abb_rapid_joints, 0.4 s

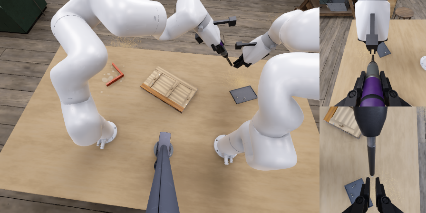R joints 93 18 -111 129 39 71 -127, 469 -350 194, 0 36 -93, 100 -1 0, 11. L joints 57 18 -12 97 55 42 -79, 468 -209 292, 1 -72 -70, -100 0 0, 29. Camera -100 7 785, 41 5 -91, 12 -99 0
T_ROB_R: MoveAbsJ [93.0,18.1,-111.1,128.9,39.0,70.7,-127.2], vmax, fine, tool0;
T_ROB_R: g_MoveTo 11.0;
T_ROB_L: MoveAbsJ [56.6,18.5,-12.0,97.2,55.4,41.8,-79.2], vmax, fine, tool0;
T_ROB_L: g_MoveTo 29.2;

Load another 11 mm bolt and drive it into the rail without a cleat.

T_ROB_R: MoveAbsJ [95.0,27.6,-118.1,131.7,43.0,72.9,-121.7], vmax, fine, tool0;
T_ROB_L: MoveAbsJ [56.3,11.4,-10.6,102.7,40.4,44.2,-68.0], vmax, fine, tool0;
T_ROB_L: g_MoveTo 0.0;
